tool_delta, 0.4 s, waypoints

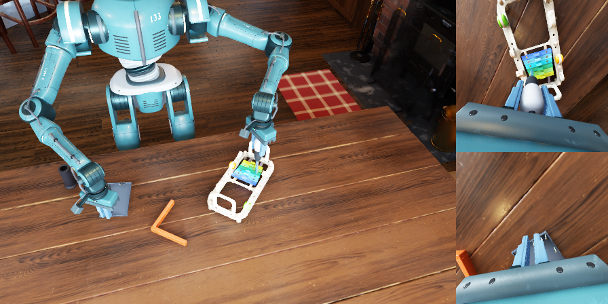R -392 1042 695, -1 100 0, -96 -1 29, 10. L 128 906 884, 1 100 1, -55 0 84, 34. Base. Camera 1074, 2 72 69, 100 -2 0

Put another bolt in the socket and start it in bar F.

R500500500 L500499507500500500466 B500500500
